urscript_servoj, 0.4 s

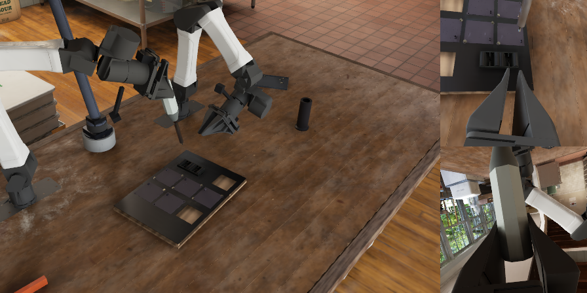R joints 45 -11 100 28 59 -13, 284 35 288, 18 90 -39, -98 21 3, 34. L joints -7 6 129 60 35 72, 294 163 107, -5 -83 -55, -100 6 0, 12. Camera 1034 -653 883, -51 62 -60, 75 66 4
servoj([0.7848, -0.1908, 1.7434, 0.4889, 1.0319, -0.2204]) # right
rq_move(140) # right
servoj([-0.1167, 0.1094, 2.2486, 1.0420, 0.6087, 1.2532]) # left
rq_move(215) # left

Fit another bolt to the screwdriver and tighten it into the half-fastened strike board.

servoj([0.7554, -0.3416, 1.8234, 0.6567, 1.2384, -0.1467]) # right
rq_move(174) # right
servoj([0.2122, 0.1544, 2.1948, 0.7738, 0.5762, 1.5727]) # left
